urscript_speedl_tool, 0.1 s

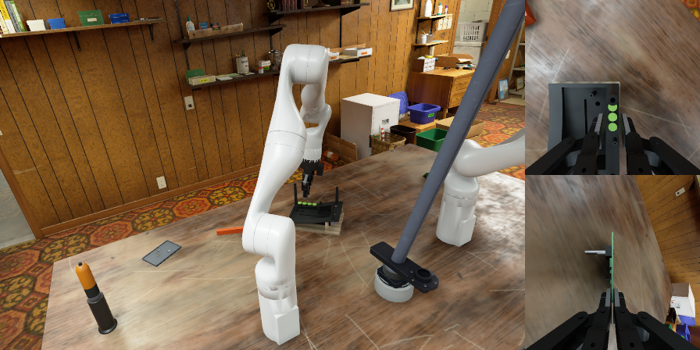R 760 664 1238, -47 63 61, 4 -68 73, 2. L 114 608 1072, -12 99 4, 33 0 94, 23. Camera 708, -4 44 90, 100 9 0

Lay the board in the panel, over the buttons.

speedl(in_tool([0.000, -0.002, -0.008, 0.00, 0.00, 0.00]), a=5) # right
rq_move(255) # right
speedl(in_tool([-0.002, 0.005, -0.015, 0.00, -0.09, -0.04]), a=5) # left
rq_move(186) # left
